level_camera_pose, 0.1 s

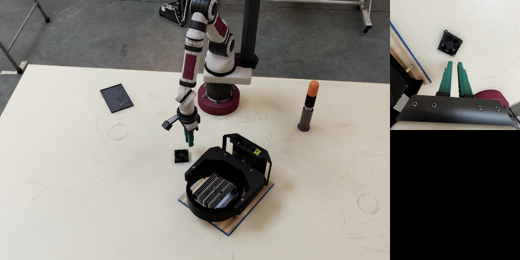R -26 1216 1072, 3 100 9, -47 -6 88, 12. Camera 1267, 0 73 68, 100 0 0
R494804518503600509453494588012

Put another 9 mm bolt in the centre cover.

R493804518500600501441500581012
